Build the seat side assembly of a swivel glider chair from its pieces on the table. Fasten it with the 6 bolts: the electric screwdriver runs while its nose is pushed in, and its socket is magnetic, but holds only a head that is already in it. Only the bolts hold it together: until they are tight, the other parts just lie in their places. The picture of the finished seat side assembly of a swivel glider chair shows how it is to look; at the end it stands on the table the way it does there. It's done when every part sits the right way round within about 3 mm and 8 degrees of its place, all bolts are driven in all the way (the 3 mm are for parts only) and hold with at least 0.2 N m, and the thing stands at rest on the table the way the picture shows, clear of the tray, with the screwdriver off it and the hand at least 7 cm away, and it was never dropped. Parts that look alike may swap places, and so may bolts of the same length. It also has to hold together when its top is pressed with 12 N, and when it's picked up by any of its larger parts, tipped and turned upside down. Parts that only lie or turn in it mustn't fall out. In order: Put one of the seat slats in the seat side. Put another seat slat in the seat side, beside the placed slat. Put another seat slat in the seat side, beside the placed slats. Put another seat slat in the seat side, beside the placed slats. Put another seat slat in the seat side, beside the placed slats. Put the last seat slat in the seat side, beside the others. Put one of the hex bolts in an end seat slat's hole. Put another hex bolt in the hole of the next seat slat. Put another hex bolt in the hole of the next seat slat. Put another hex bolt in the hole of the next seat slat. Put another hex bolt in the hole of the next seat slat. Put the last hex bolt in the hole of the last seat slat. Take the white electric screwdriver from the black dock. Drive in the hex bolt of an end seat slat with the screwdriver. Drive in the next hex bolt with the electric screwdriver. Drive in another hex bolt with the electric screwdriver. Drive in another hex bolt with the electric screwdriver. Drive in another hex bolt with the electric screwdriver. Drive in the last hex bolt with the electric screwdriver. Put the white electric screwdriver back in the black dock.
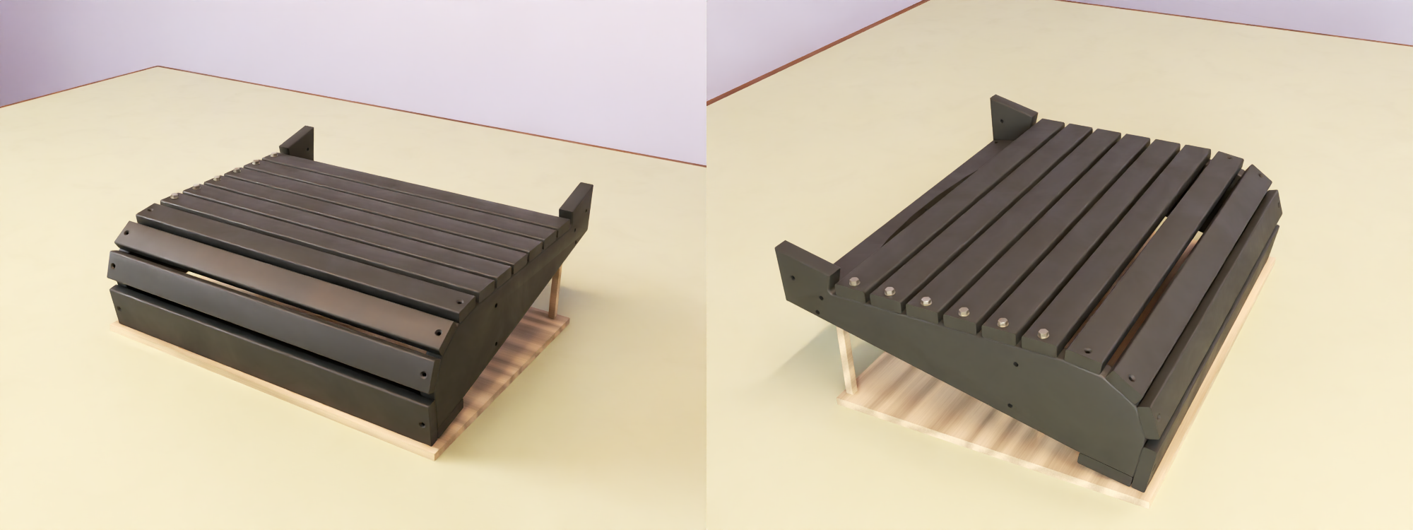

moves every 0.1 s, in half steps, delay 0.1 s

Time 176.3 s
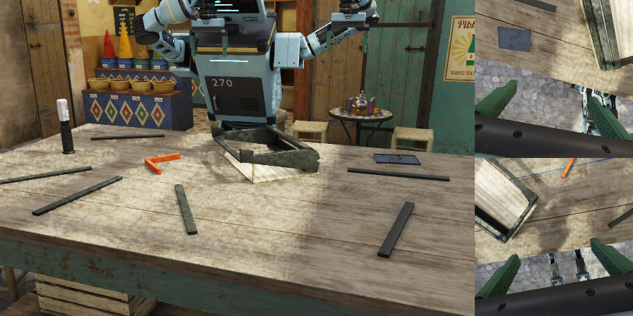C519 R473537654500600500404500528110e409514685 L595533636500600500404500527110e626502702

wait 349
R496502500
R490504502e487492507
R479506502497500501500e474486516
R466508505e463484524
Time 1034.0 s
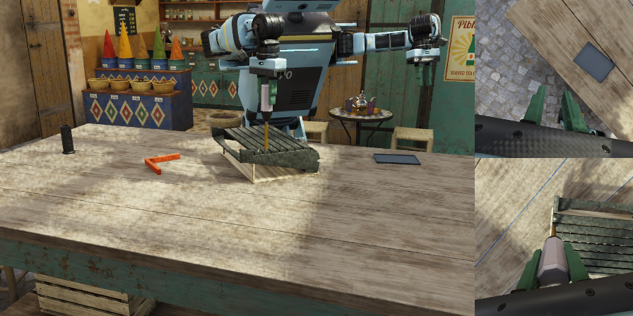C519 R521563564499600500438500578033e481524628 L672565647507597475404500474026e699527730

hold
R500510500
hold
R501510498
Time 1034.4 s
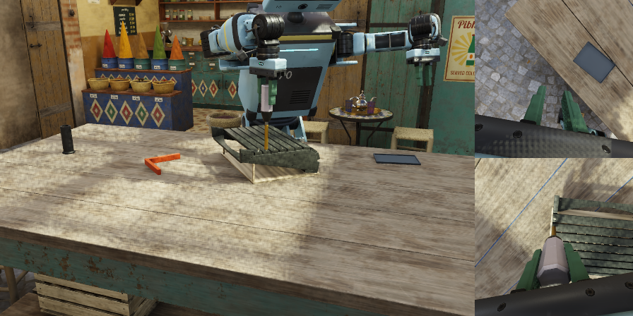C519 R521564564499600500438500578033e480524628 L672565647507597475404500474026e699527730

hold
hold
R500510500
hold
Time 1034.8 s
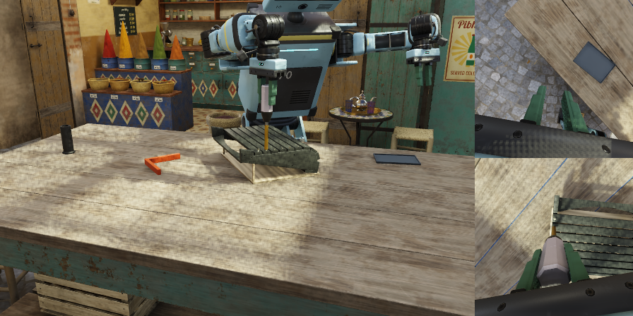C519 R521564564499600500438500578033e481524628 L672565647507597475404500474026e699527730

hold
hold
hold
hold
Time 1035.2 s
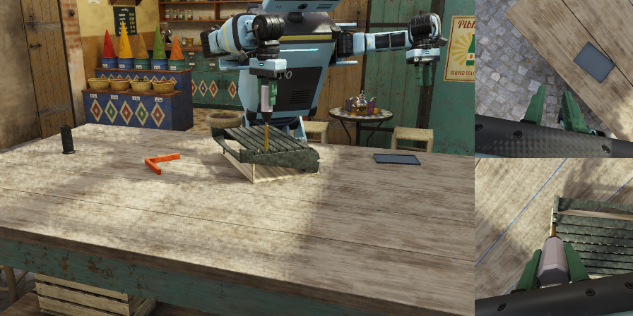C519 R521564564499600500438500578033e480524628 L672565647507597475404500474026e699527730

hold
hold
R498510499
hold
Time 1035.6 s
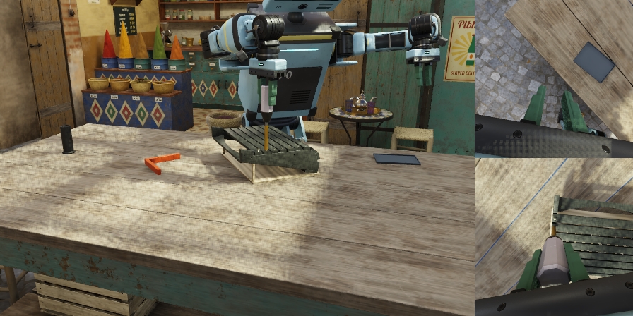C519 R521564564499600500438500578033e480524628 L672565647507597475404500474026e699527730

hold
R501510498
hold
hold
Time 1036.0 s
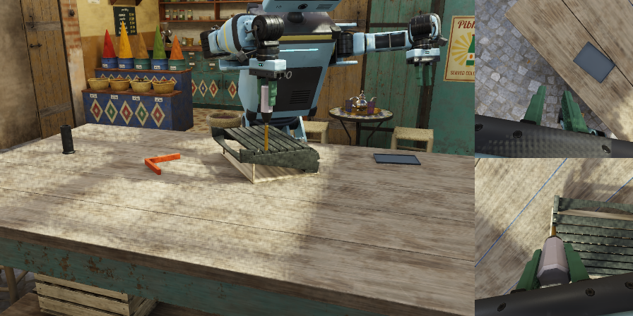C519 R521564564499600500438500578033e480525628 L672565647507597475404500474026e699527730

R500510500
hold
hold
R498510499
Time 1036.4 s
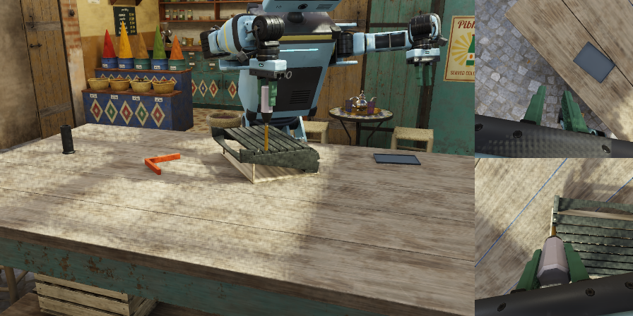C519 R521565564499600500438500578033e480525628 L672565647507597475404500474026e699527730

hold
hold
R500510500
hold
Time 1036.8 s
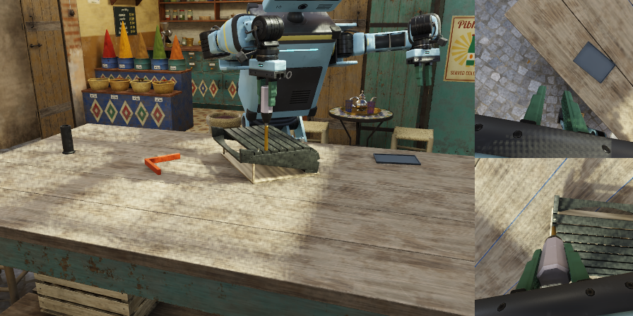C519 R521565564500600500438500578033e480525628 L672565647507597475404500474026e699527730

hold
R500510500
hold
hold
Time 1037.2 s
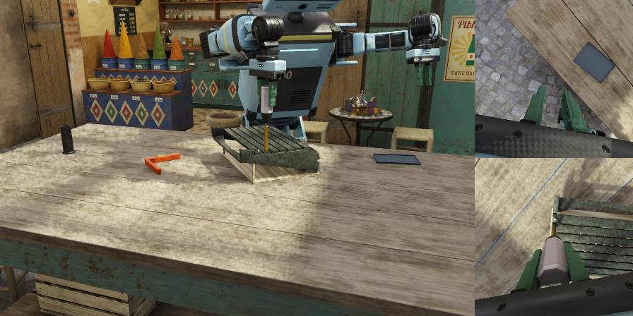C519 R521565564500600499438500579033e480525628 L672565647507597475404500474026e699527730

R501510498
hold
hold
R500510500
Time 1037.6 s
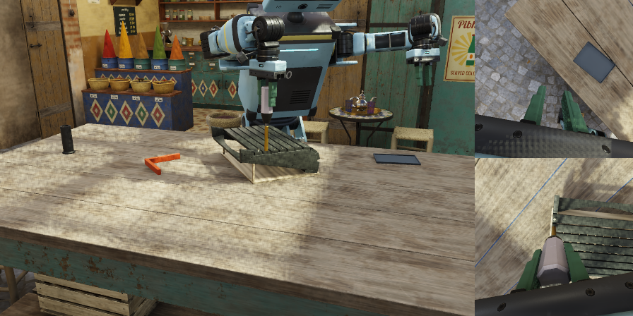C519 R521565564499600500438500579033e480525628 L672565647507597475404500474026e699527730

hold
hold
hold
hold
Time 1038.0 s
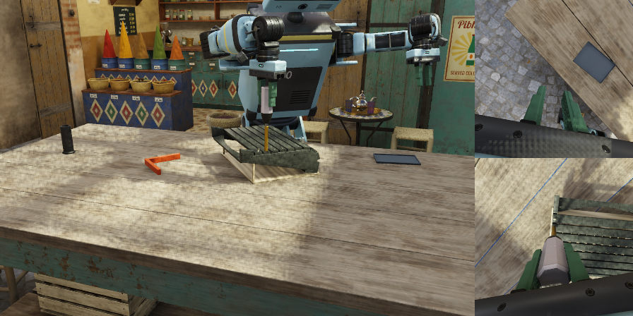C519 R521565564499600499438500578033e480525628 L672565647507597475404500474026e699527730

R501512498
hold
R500510500
hold
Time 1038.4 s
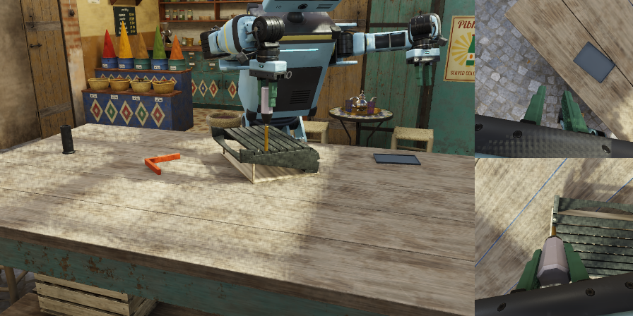C519 R521565564499600500438500578033e480525628 L672565647507597475404500474026e699527730

hold
hold
hold
hold
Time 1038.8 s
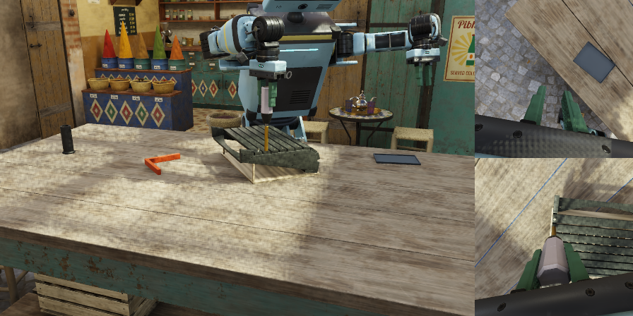C519 R521565564499600499438500578033e480525628 L672565647507597475404500474026e699527730

hold
hold
hold
hold
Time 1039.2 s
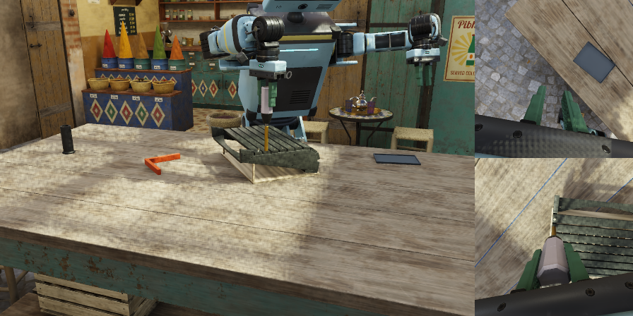C519 R521565564499600499438500579033e480525628 L672565647507597475404500474026e699527730

hold
hold
hold
hold
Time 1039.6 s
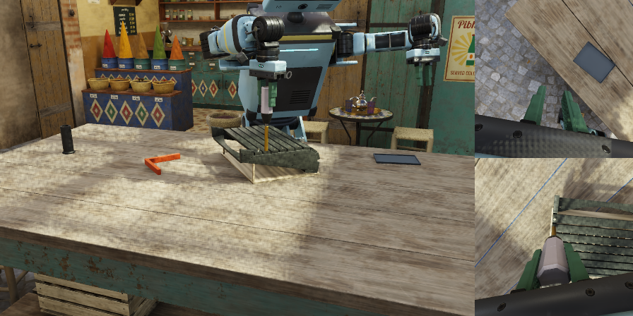C519 R521565564499600499438500579033e480525628 L672565647507597475404500474026e699527730

hold
hold
hold
hold
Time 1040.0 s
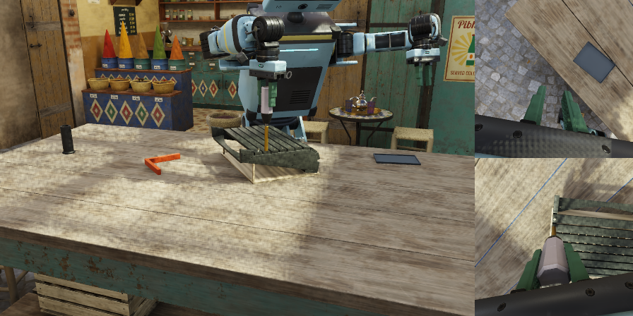C519 R521565564499600499438500579033e480525628 L672565647507597475404500474026e699527730

hold
hold
hold
hold
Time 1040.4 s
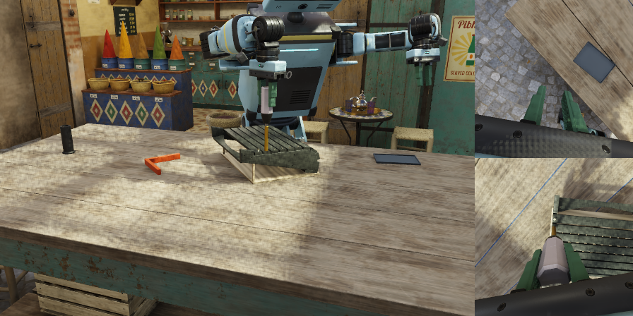C519 R521565564499600499438500579033e480525628 L672565647507597475404500474026e699527730

hold
hold
hold
hold
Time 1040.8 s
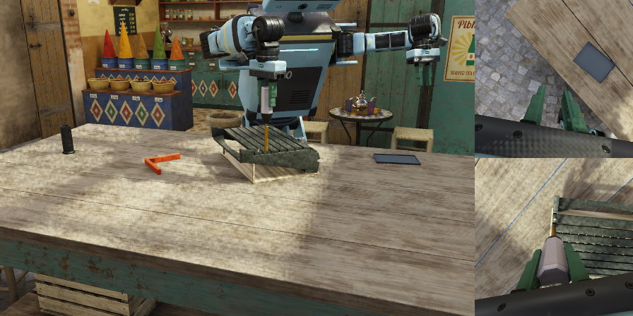C519 R521565564499600499438500579033e480525628 L672565647507597475404500474026e699527730

hold
hold
hold
hold
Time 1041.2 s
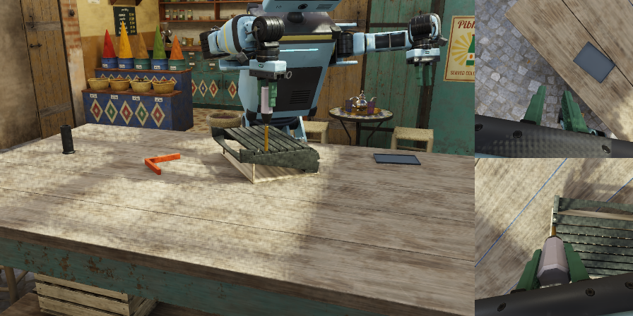C519 R521565564499600499438500579033e480525628 L672565647507597475404500474026e699527730

hold
hold
hold
hold
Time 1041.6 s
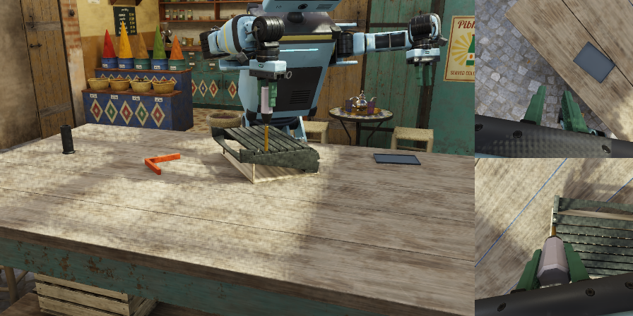C519 R521565564499600499438500579033e480525628 L672565647507597475404500474026e699527730

hold
hold
hold
hold
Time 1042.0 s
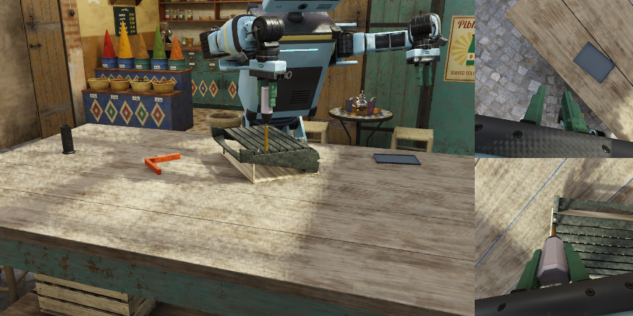C519 R521565564499600499438500579033e480525628 L672565647507597475404500474026e699527730

hold
hold
hold
hold
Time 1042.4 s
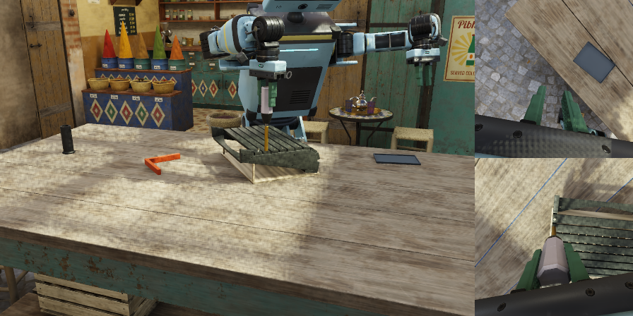C519 R521565564499600499438500579033e480525628 L672565647507597475404500474026e699527730

hold
hold
hold
hold
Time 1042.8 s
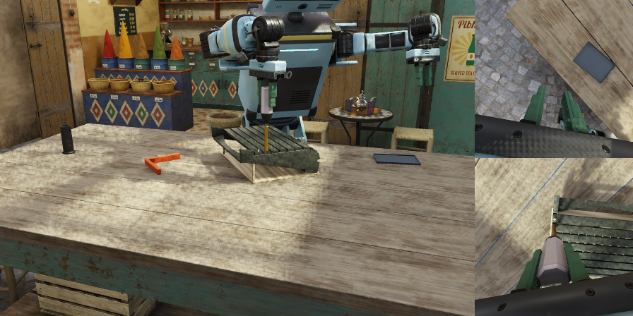C519 R521565564499600499438500579033e480525628 L672565647507597475404500474026e699527730

hold
hold
hold
hold
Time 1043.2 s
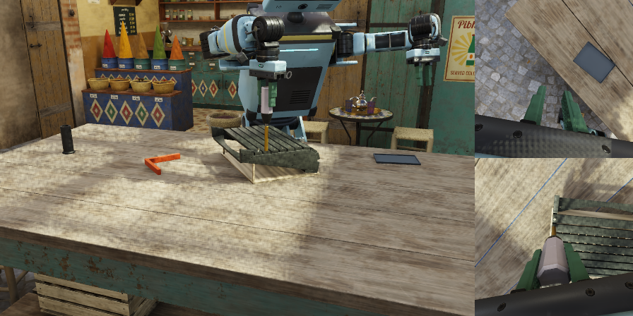C519 R521565564499600499438500579033e480525628 L672565647507597475404500474026e699527730

hold
hold
hold
hold
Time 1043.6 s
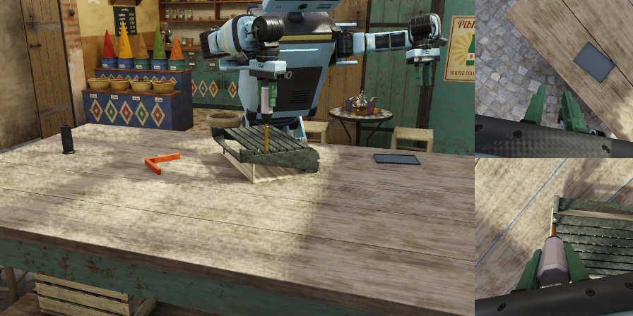C519 R521565564499600499438500579033e480525628 L672565647507597475404500474026e699527730

hold
hold
hold
hold
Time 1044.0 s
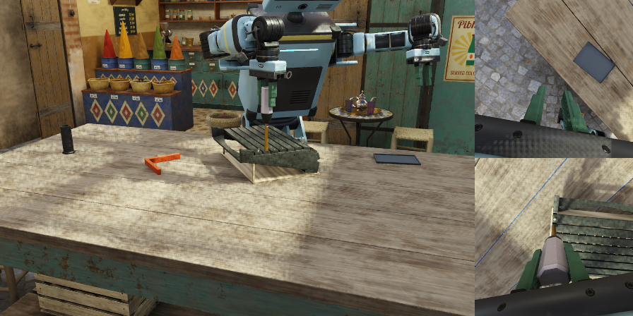C519 R521565564499600499438500579033e480525628 L672565647507597475404500474026e699527730

hold
R501504498
R499496497
R498486499
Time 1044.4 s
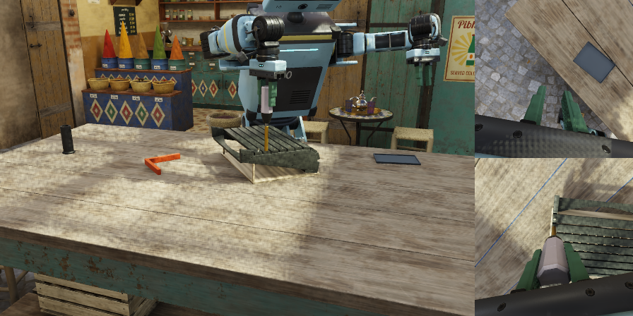C519 R521565564499600500438500578033e480525628 L672565647507597475404500474026e699527730

R494480499
R487474495
R480482494
R475494492
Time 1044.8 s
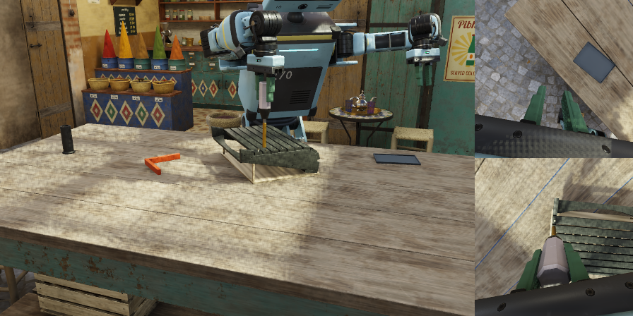C519 R519561563500600500438500579033e480523628 L672565647507597475404500474026e699527730

R476500490
R485502494
R494502499
hold
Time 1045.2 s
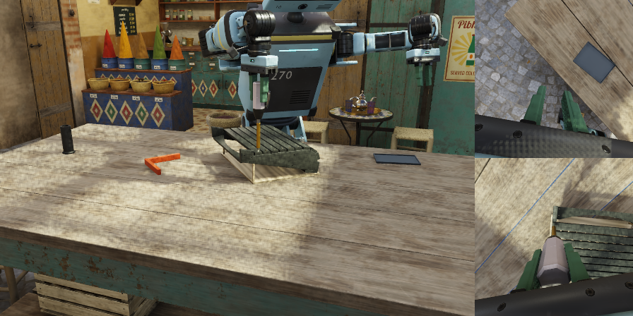C519 R514561562500600500438500579033e479523628 L672565647507597475404500474026e699527730

hold
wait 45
R500500500
R500502500
R500504500
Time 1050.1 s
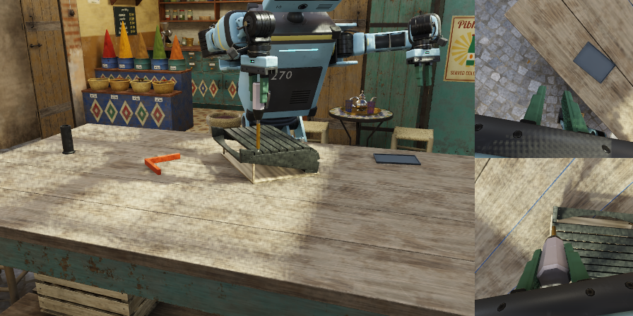C519 R514562562500600500438500578033e479523628 L672565647507597475404500474026e699527730

R500504500
R500504500
hold
R500506500
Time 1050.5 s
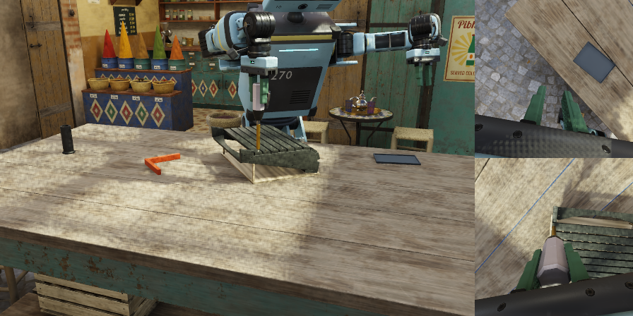C519 R514562562500600500438500579033e479524628 L672565647507597475404500474026e699527730

hold
hold
R498502499
R500504500
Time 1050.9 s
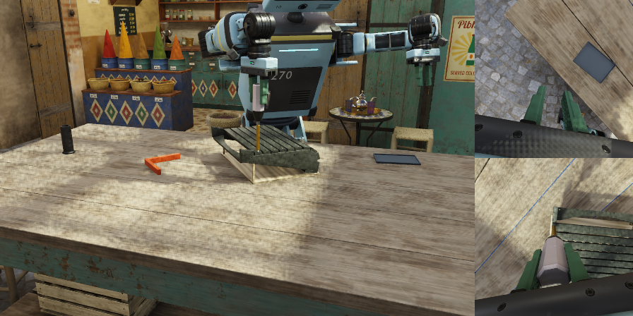C519 R514563562499600500438500579033e479524628 L672565647507597475404500474026e699527730

hold
R500506500
hold
R500506500
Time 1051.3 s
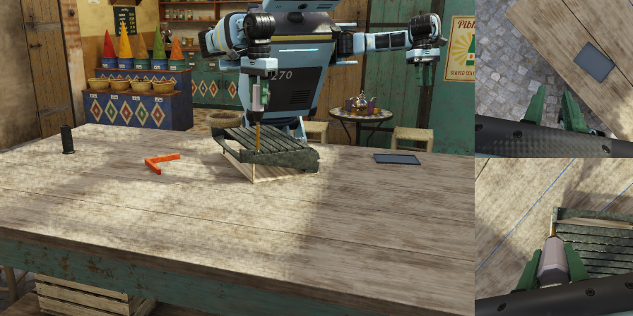C519 R514563562499600500438500578033e479524628 L672565647507597475404500474026e699527730

R502506501
R502508501
hold
R500508500
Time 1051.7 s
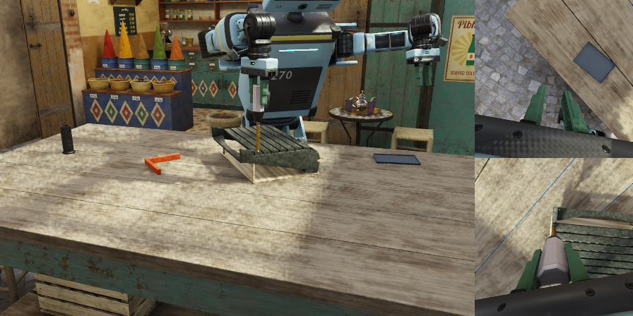C519 R514563562499600499438500579033e478524628 L672565647507597475404500474026e699527730

hold
R500508500
hold
R500508500
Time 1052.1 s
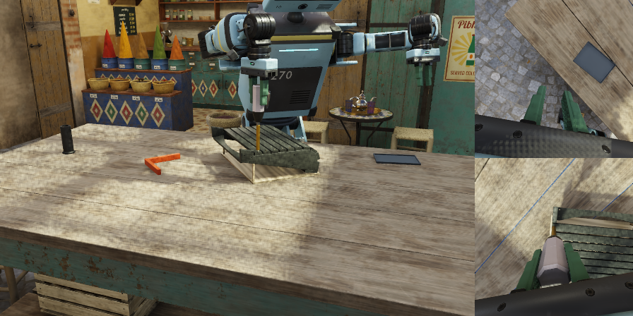C519 R514563562499600499438500579033e478525628 L672565647507597475404500474026e699527730

hold
hold
hold
hold
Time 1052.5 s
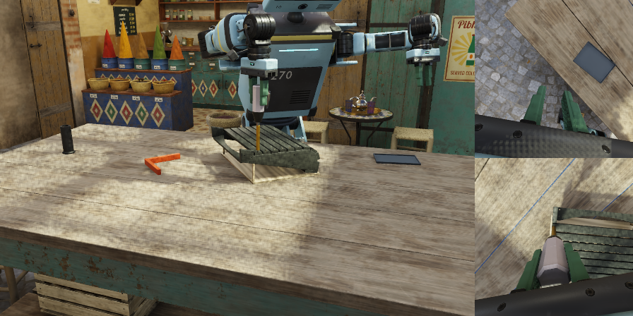C519 R514563562499600499438500579033e478525628 L672565647507597475404500474026e699527730

hold
hold
hold
R500508500
